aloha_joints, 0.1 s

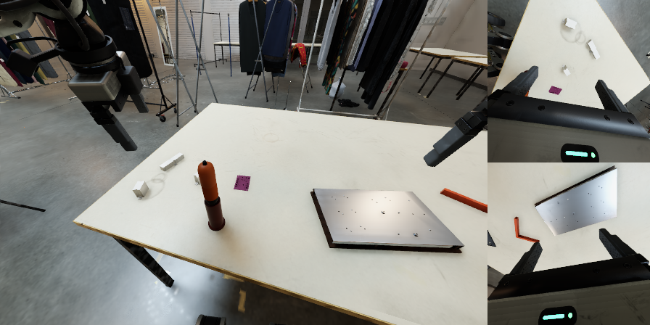R joints 116 77 -82 120 -82 111 -131, 355 -353 266, 22 -12 -97, 13 99 -9, 110. L joints 122 58 -96 110 -80 99 -26, 428 265 266, 24 7 -97, 94 22 25, 110. Torso joints 307. Base. Head 5 40. Camera 125 7 429, 76 6 -64, 8 -100 0
[2.134, 1.012, -1.683, 1.913, -1.394, 1.719, -0.448, 1.00, 2.020, 1.350, -1.434, 2.094, -1.428, 1.938, -2.285, 1.00, 0.307, 0.000, 0.000, 0.000, 0.081, 0.698]

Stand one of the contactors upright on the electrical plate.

[2.156, 1.050, -1.706, 1.940, -1.394, 1.722, -0.436, 1.00, 2.007, 1.319, -1.439, 2.084, -1.434, 1.917, -2.290, 1.00, 0.309, 0.000, 0.000, -0.070, 0.081, 0.698]
